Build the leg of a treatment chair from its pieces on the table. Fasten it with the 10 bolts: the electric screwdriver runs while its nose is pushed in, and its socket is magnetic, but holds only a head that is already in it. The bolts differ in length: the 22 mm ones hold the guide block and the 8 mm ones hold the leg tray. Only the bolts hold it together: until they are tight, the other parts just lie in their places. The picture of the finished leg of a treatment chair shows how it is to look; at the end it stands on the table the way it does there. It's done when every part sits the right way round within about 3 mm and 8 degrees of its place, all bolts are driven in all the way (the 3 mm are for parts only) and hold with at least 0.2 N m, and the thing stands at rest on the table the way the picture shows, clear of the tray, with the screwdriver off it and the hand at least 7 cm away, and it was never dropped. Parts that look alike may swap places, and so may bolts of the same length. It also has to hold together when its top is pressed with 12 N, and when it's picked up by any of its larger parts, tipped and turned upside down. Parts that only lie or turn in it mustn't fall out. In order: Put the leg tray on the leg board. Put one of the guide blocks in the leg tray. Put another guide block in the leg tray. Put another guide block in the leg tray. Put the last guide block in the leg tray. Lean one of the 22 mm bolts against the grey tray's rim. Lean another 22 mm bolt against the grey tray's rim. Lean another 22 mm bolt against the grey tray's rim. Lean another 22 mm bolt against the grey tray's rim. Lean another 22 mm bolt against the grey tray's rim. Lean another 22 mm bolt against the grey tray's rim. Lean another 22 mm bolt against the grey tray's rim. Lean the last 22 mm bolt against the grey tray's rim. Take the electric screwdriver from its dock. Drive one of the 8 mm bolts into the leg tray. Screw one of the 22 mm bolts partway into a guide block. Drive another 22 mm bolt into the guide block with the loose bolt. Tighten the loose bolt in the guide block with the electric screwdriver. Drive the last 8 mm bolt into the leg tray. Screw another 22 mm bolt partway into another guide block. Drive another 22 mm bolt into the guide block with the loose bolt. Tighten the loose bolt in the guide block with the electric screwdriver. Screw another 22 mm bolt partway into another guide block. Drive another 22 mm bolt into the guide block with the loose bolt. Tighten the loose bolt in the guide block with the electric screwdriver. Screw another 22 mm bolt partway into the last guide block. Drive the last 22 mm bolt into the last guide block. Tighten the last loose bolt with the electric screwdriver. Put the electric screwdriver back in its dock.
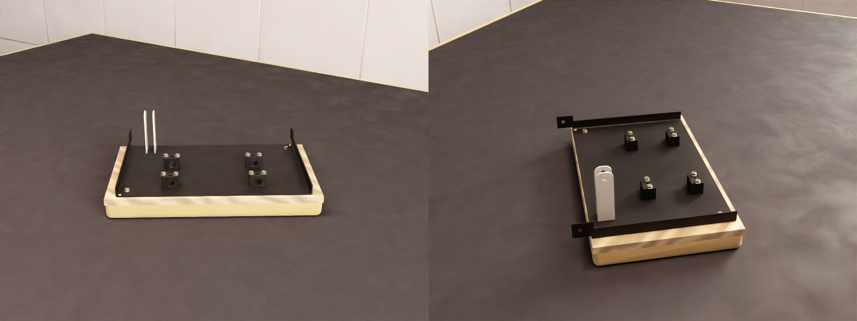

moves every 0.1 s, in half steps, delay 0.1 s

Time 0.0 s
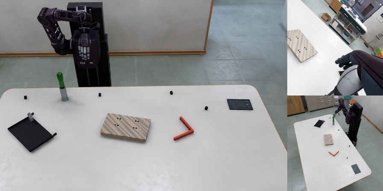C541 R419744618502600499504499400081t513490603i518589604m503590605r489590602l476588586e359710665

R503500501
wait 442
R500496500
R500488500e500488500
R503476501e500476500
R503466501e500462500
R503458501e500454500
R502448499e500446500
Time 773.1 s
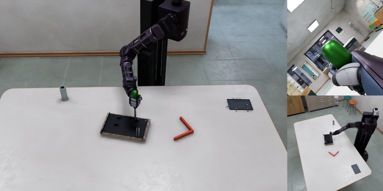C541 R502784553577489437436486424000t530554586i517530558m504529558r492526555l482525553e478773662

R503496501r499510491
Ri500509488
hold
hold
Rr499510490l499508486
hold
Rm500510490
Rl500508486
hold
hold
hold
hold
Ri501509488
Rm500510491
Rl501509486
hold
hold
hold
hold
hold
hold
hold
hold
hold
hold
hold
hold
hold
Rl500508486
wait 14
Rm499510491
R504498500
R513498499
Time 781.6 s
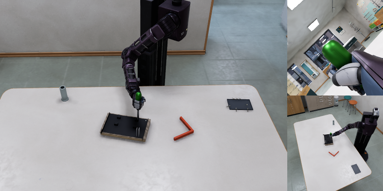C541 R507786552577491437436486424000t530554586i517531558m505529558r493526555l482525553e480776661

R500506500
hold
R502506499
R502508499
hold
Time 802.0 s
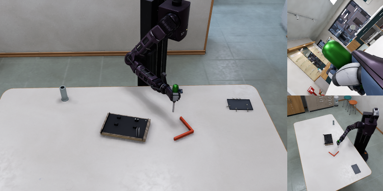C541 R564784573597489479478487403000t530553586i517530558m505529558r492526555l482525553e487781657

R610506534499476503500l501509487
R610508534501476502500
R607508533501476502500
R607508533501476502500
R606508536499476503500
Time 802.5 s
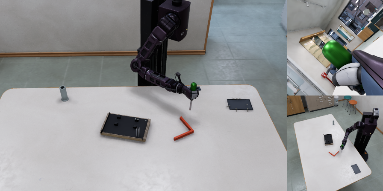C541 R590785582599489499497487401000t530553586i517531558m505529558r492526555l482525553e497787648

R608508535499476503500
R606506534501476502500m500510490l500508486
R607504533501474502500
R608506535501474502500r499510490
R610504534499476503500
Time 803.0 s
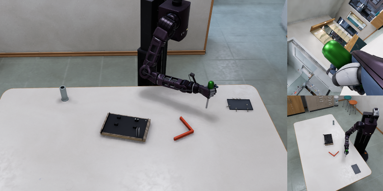C541 R616787591598488518517487402000t530553586i517530558m505529558r492526555l482525553e511791637

R609502533499476503500l500508487
R609500533499476503500
R608502535501476502500
R609502537501476502500
R608500535499476503500
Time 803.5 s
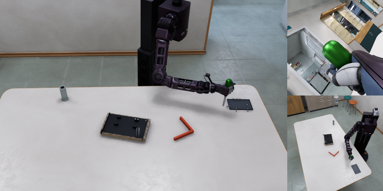C541 R642788599592488538536486408000t530553586i517530558m505529558r493526555l482525553e530790624

R609500533499476503500
R607502533499478503500
R607504533499478503500e613458482
R604506535499478503500
R581512526499482503500
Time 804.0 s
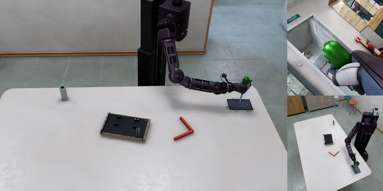C541 R668789608583488555553487417000t530553586i517530558m505529558r493526555l482525553e555781615

R549522515499490503500m499510491
R520522507
hold
R501500504499500503500
hold
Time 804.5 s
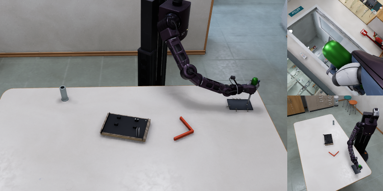C541 R679793612578488562561487422000t530553586i517530558m504529558r493526555l482525553e571776617

hold
R501498502498500501500
hold
R499498503
Rm500511491
hold
R499498503498500501500
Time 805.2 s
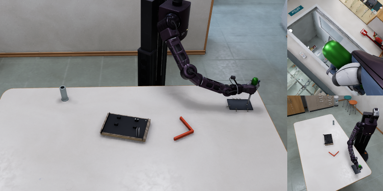C541 R679793612578489562561487422000t530553586i517531558m505529558r493526555l482525553e571776617

Rl499508487
hold
hold
hold
Rl500508487
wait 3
Rl501509486
Rm500510491r498510491
R499500503
R497506503
R498508505
hold
Rr499510491
hold
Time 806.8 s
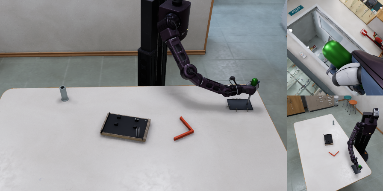C541 R679794612578489562561487422000t530553586i517530558m505529558r492526555l482525553e571776618

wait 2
R499500503l500508486
hold
R499502503
Ri500509487
R496502501
R490502502498496501500
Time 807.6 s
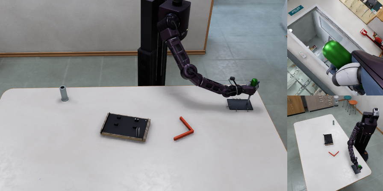C541 R679795612578489562561487422000t530553586i517530558m505529558r492526555l482525553e571776618

R483502500498492501500
R476502499500490500500
R473500498501488502500
R471500496501486502500r499510490
R471500498500486500500
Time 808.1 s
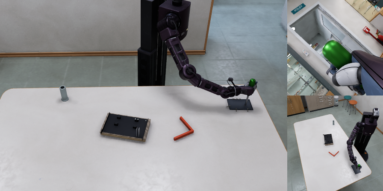C541 R675795612574489567565486426000t530553586i516530558m505529558r492526555l482525553e568775615

R470500499500488500500
R470500499500488500500i501509488
R469500497500486500500
R471498496500486500500m499510491
R471498498500486500500
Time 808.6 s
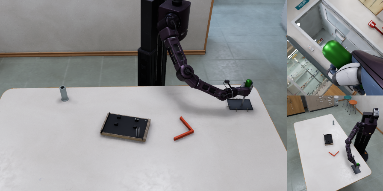C541 R667795611566489574573486433000t530553586i517530558m505529558r493526555l482525553e564773610

R471498498500486500500
R471498498500486500500
R471498496498488501500
R471498496498488501500
R470498499500486500500
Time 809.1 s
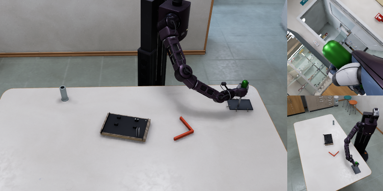C541 R660795610558489581580487441000t530553586i517530558m504529558r493526555l482525553e561770606

R470498499500486500500
R470498499500486500500r499510491
R471500496500488500500
R473498496500488500500
R475498497500488500500
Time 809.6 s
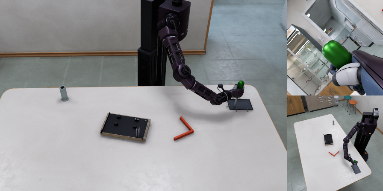C541 R652795610548489587586487450000t530553586i517530558m504529558r493526555l482525553e559768604

R479500495
R483500494498496501500l499508487
R487500494
R490498495
Rm500510490
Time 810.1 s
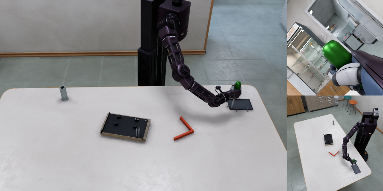C541 R647795608544489589588487455000t530553586i517530558m504529558r493526555l482525553e557767603

R497500499500500500500l500508487
R498500501
hold
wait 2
Rm500510491r498510491l501509486
Re498510507
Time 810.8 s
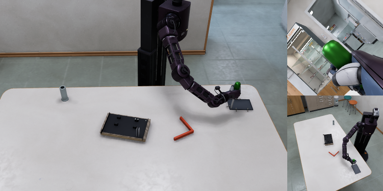C541 R646795608543489589588487455000t530553586i517530558m505529558r493526555l482525553e557767603

hold
hold
hold
Ri501509488
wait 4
Rl500508486
Rr499510490
R499494503
R505494507496500506500
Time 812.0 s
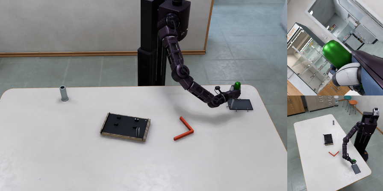C541 R646795608543489589588487455000t530553586i517530558m505529558r492526555l482525553e556768604

R519498516489498515500m500511491
R532504528481498522500
R537510535477498528500
R535514536475498529500
R534518532475498529500
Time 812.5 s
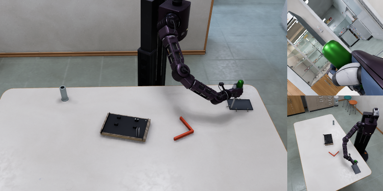C541 R651797611543503590590494458000t530553586i517530558m505529558r492526554l482525553e557764601

R533520530475498529500r499510491
R533524530475500529500
R531526531475500529500
R529528530475498529500m499511491
R528528528475498529500
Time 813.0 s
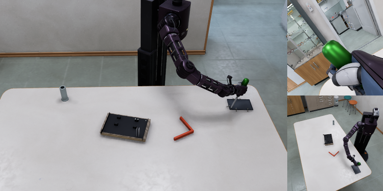C541 R658804618538530588591508458000t530553586i517530558m505529558r493526555l482525553e564757599

R527530526475498529500
R525532527475498529500l500508487e566448515
R524536523475498529500e574448525
R521540520475498529500
R517544517475498529500e577462543
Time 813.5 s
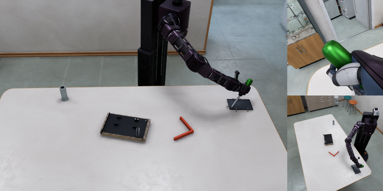C541 R664812623526553581588522457000t530553586i517530558m504529558r493526555l482525553e578746602

R513538512477498524500
R509520507484498515500
hold
R499498503496500501500
hold
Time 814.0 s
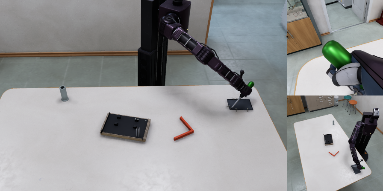C541 R666820624515567573584530455000t530553586i517530558m504529558r493526555l482525553e590741609

hold
hold
hold
R498496501
hold
hold
Rm500510491
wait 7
Rr498510491
hold
R499498503
R498500501
R496504501
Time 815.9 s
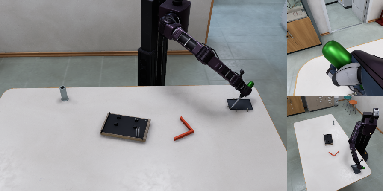C541 R666820624515567572584530455000t530553586i517530558m505529558r492526555l482525553e590740609

R494504500r499510491
R493502498
hold
R496498500
R497502499498500501500
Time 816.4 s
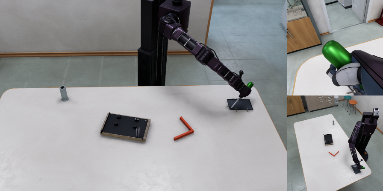C541 R665821624515567572584530455000t530553586i517530558m505529558r492526555l482525553e589741609

R500506500495502504500
R502510499495502508500
R502512499493504509500
R502514499493504509500
R502514499494504511500
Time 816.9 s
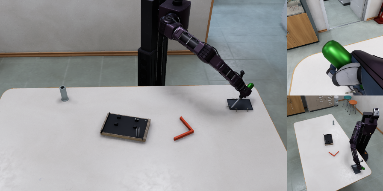C541 R665823624512571570582532453000t530553586i517530558m505529558r492526555l482525553e592740611

R502512499495502508500
R500508500
hold
hold
hold
hold
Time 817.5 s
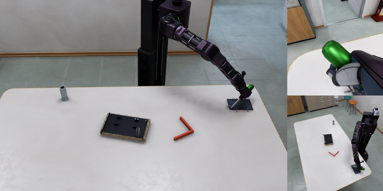C541 R665825624509573567580535451000t530553586i517531558m505529558r492526555l482525553e596739616

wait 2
R500494500
R501488504
R504482505
R504478505500500496500
R502482506r499510491
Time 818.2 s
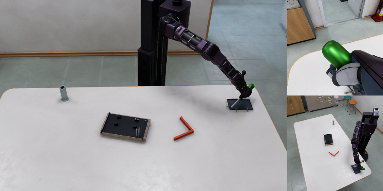C541 R666824624510573568580535451000t530553586i517530558m505529558r492526555l482525553e596738615

hold
hold
hold
hold
hold
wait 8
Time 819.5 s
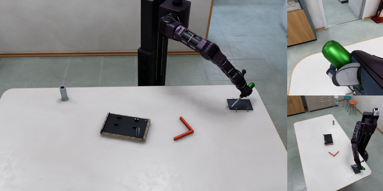C541 R666822624511573568581534451000t530553586i517530558m505529558r493526555l482525553e596736615

hold
hold
hold
hold
Rl500509487
hold
hold
hold
Ri500509488
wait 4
Ri501509488
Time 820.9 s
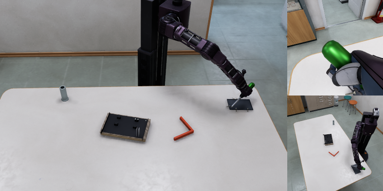C541 R666822624511573568581534451000t530554586i516531558m505529558r493526555l482525553e596736615

hold
hold
hold
hold
hold
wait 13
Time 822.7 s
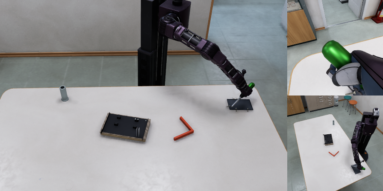C541 R666822624511573568581534451000t530554586i517531558m505529558r493526555l482525553e596736615

hold
hold
hold
hold
hold
hold
Rr498510491
hold
hold
hold
hold
hold
hold
hold
hold
Ri501509488r499510491
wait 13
